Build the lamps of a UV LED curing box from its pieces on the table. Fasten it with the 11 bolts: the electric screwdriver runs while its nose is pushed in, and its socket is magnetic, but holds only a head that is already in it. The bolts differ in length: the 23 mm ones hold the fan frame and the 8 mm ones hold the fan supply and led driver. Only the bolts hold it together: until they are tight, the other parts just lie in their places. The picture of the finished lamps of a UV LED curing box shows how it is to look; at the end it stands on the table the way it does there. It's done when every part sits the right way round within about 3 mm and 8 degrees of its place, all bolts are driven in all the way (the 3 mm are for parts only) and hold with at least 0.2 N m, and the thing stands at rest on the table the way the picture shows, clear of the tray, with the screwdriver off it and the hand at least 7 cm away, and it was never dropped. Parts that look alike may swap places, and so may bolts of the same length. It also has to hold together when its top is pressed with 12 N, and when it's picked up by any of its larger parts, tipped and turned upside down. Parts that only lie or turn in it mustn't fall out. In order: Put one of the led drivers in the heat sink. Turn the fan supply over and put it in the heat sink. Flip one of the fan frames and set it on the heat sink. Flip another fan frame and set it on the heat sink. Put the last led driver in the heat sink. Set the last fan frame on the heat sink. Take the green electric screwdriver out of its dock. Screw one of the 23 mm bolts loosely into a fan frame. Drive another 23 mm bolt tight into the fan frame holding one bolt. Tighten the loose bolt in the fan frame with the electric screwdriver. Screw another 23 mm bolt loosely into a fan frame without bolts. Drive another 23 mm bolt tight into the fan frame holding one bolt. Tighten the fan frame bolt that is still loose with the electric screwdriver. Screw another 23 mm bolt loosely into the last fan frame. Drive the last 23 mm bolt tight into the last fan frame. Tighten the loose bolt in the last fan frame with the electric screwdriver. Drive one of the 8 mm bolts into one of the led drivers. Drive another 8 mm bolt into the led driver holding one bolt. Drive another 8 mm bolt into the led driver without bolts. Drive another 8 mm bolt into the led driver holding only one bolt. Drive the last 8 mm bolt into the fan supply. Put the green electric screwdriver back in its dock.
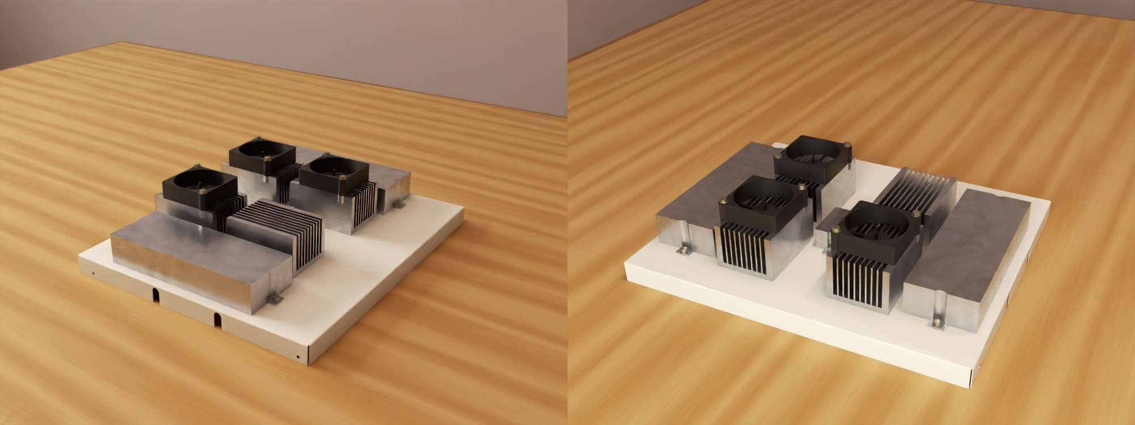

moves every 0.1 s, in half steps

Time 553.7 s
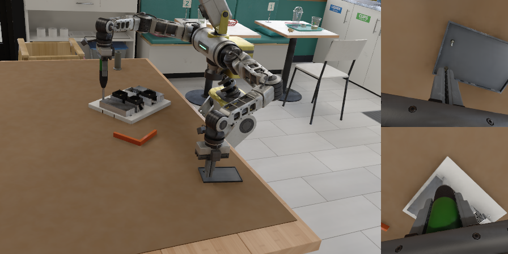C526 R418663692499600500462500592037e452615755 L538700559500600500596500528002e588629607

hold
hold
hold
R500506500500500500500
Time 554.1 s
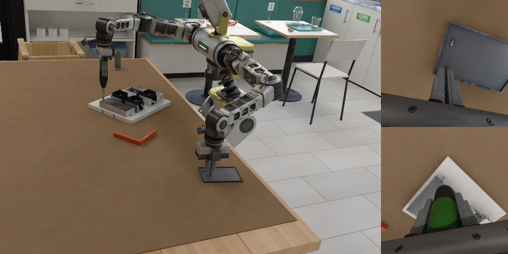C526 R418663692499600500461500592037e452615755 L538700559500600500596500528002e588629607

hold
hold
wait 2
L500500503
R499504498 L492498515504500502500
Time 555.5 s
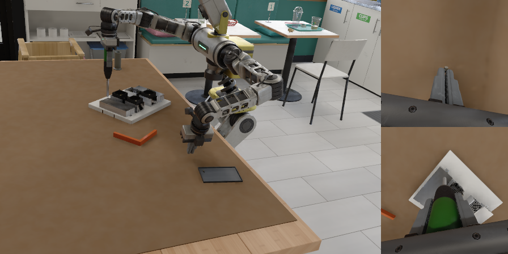C526 R425650690499600500462500592037e454609755 L519695594485592537595503532002e589628607

R583456474 L451482593532498512500
R591460471 L452482594530498511500
R596460470 L452482594530498511500
R596458470 L453482593532498512500
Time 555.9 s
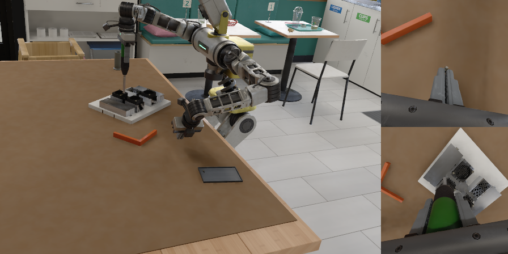C526 R443642684499600500462500592037e456604754 L510692612478581554594503534002e587630606

R596458470 L452482591532498512500
R594458472 L452482591530498511500
R591462474 L452482591530498511500
R581474478 L452482591530498511500
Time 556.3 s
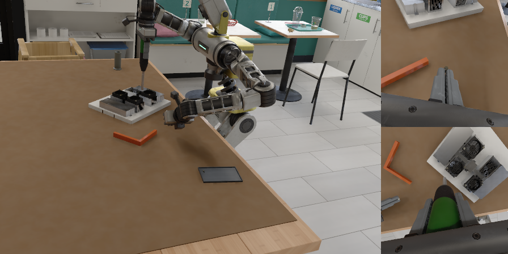C526 R466633677499600500462500592037e461598748 L497687635470561573593503536002e583635606

R564486482 L451482593530498511500
R538496489 L452480591530498511500e469528498
R516502494 L454478590532498512500
R504504499 L455478589532498512500
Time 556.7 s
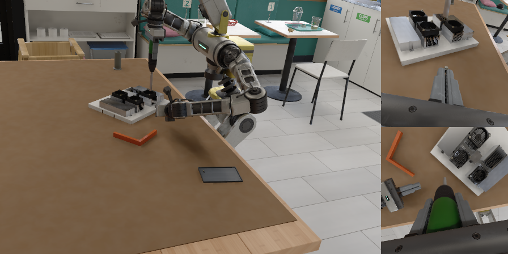C526 R474633675500600500462500592037e464596744 L487683656465540585593502538002e576642605

L457480588530498511500
L455480583529500509500
L457482576526500509500
L467486557519498507500
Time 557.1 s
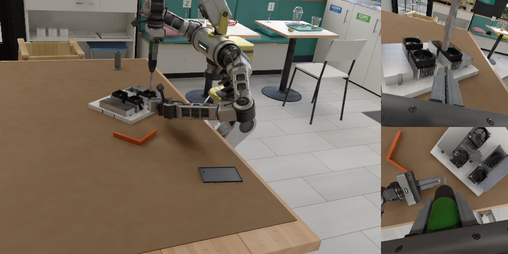C526 R474633675500600500462500592037e464596744 L478679672463520591593500538002e567653607

L480490538514498504500
L492496518507500502500e489508502
hold
hold
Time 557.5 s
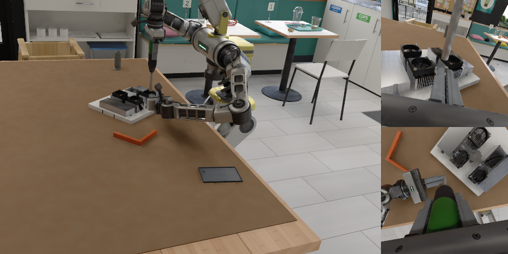C526 R473633675500600500462500592037e464597744 L475678677462514591592500538002e564656608

hold
L500500500
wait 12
R503498500
R504502502
R505506503
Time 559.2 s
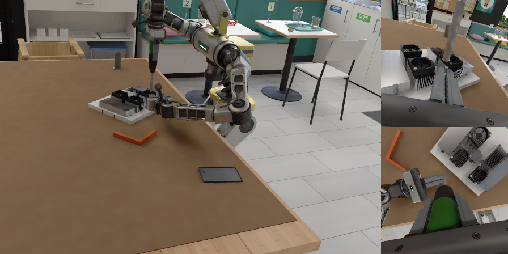C526 R474634675499600500461500592037e464597745 L475678677462514591592500538002e564656608

R505510503
R507514502
R504514502e498500501 L500498500
R501512502
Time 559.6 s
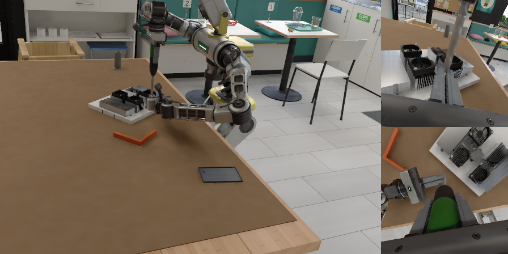C526 R475637676499600499462500592037e463598745 L475678676462514591592500538002e564656608

R501508502 L501498502501500502500
R500510500 L501496502505500503500
R500510500 L498496501510500505508
L498494501512500505500
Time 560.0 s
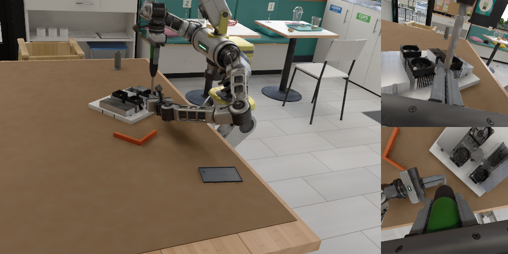C526 R475638676499600499461500592037e462598746 L475678677462510592592500538002e564657609

L498494501515500505500
L500496503515500505500
L500496503511500506500
L498496501505500503500
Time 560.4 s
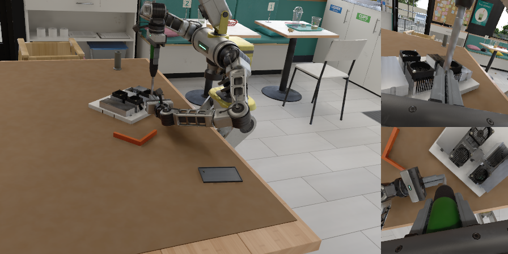C526 R475638676499600500462500592037e462598746 L475678677462501592592500538002e565661610

hold
L500496500503500500500
hold
R500502500
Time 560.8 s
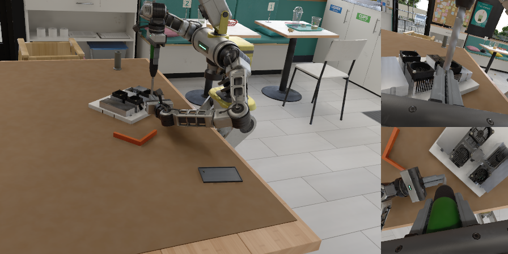C526 R475638676499600500462500592037e462598746 L475678677462500592592500538002e565661610

R500500500
R500498500
R500496500
hold
